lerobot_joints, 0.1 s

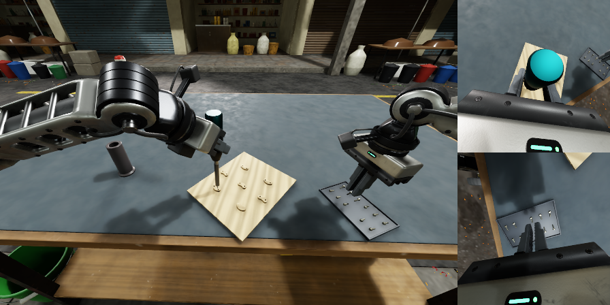R joints 94 64 -90 109 -85 90 -62, 416 -281 59, 0 6 -100, 96 28 2, 7. L joints 83 41 -69 128 -118 77 -129, 443 45 156, 58 -41 -71, -57 -82 0, 35. Torso joints 249. Base. Camera 127 4 376, 80 4 -61, 5 -100 0
{"right_j1.pos": 94.1, "right_j2.pos": 64.1, "right_j3.pos": -90.2, "right_j4.pos": 108.9, "right_j5.pos": -84.8, "right_j6.pos": 90.2, "right_j7.pos": -61.6, "right_grip.pos": 6, "left_j1.pos": 83.5, "left_j2.pos": 41.3, "left_j3.pos": -69.4, "left_j4.pos": 127.7, "left_j5.pos": -118.1, "left_j6.pos": 76.7, "left_j7.pos": -129.5, "left_grip.pos": 32, "t1.pos": 249.1, "forward.pos": 0.0, "left.pos": 0.0, "turn_left.pos": 0.0}

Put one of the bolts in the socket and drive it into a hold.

{"right_j1.pos": 92.2, "right_j2.pos": 63.5, "right_j3.pos": -92.0, "right_j4.pos": 109.8, "right_j5.pos": -89.0, "right_j6.pos": 89.9, "right_j7.pos": -61.2, "right_grip.pos": 8, "left_j1.pos": 83.6, "left_j2.pos": 41.3, "left_j3.pos": -69.2, "left_j4.pos": 127.7, "left_j5.pos": -118.0, "left_j6.pos": 76.8, "left_j7.pos": -129.5, "left_grip.pos": 0, "t1.pos": 249.1, "forward.pos": -0.1, "left.pos": 0.0, "turn_left.pos": 0.0}
